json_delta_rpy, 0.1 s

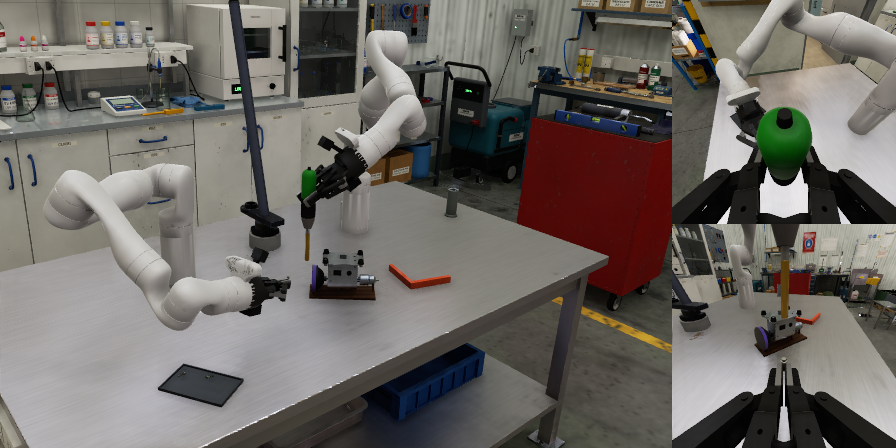R 476 -273 134, -26 93 -25, 96 26 0, 2. L 453 -177 330, -21 -80 -56, -97 25 0, 34. Camera 1560 -1043 804, -71 61 -36, 64 77 4

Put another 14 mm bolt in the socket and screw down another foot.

{"right": {"position": {"x": -5.3, "y": 19.1, "z": 2.4}, "rotation": {"roll": 2.6, "pitch": 0.4, "yaw": -0.4}, "grip": 0.00}, "left": {"grip": 0.00}}
